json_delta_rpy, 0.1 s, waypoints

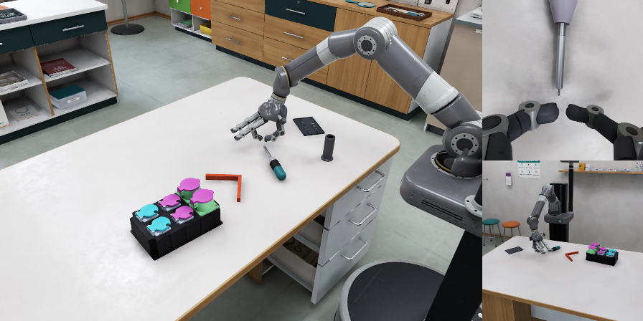R 745 89 38, 16 25 -96, 51 81 29, 8, tips 0 -17 157, 30 124 157, 0 15 160, -30 122 159. Base. Camera -129 1197 915, 55 -61 -57, -74 -67 1

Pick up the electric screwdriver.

{"arm": {"position": {"x": -0.1, "y": -2.8, "z": 26.0}, "rotation": {"roll": 0.0, "pitch": 0.1, "yaw": 0.0}, "grip": 0.05, "thumb": {"thumb_x": 0.0, "thumb_y": -0.2, "thumb_z": 0.1}, "index": {"index_x": 0.0, "index_y": 0.3, "index_z": 0.1}, "middle": {"middle_x": 0.0, "middle_y": 0.1, "middle_z": -0.1}, "ring": {"ring_x": 0.0, "ring_y": 3.1, "ring_z": -3.1}}}
